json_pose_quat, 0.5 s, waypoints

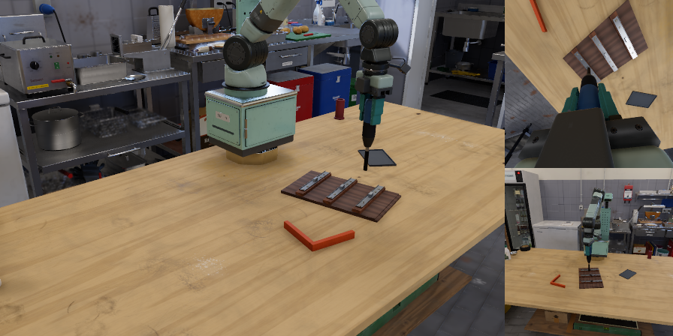R 500 -11 264, 0 1 -100, -97 25 0, 35. Camera 1220 -1065 647, -69 60 -40, 66 75 0
{"arm": {"position": [0.500, -0.011, 0.264], "rotation": [0.001, -0.614, 0.789, 0.003], "gripper": 0.035}}

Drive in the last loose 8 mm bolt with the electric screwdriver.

{"arm": {"position": [0.520, -0.039, 0.208], "rotation": [0.004, -0.589, 0.808, 0.005], "gripper": 0.026}}
